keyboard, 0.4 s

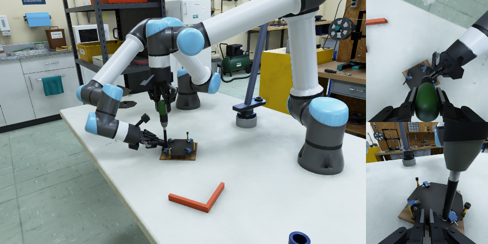R -114 491 978, 86 45 24, 24 5 -97, 6. L -91 325 950, 0 100 0, -82 0 57, 36. Camera 1295, -2 38 92, 100 5 0

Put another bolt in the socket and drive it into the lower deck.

R> z2 L> r5 x10
